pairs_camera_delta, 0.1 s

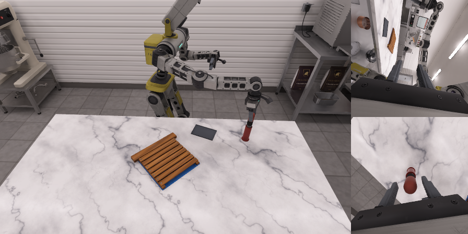R 444 -6 1216, 14 80 59, -52 57 -64, 62. L 268 -388 1592, -32 62 -72, -1 -76 -65, 40. Base. Camera 987, -1 -76 -65

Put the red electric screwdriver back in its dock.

R: position x=+0 y=-32 z=-28 rotation rx=+0.0 ry=-0.1 rz=+0.1 | L: position x=+0 y=+0 z=+0
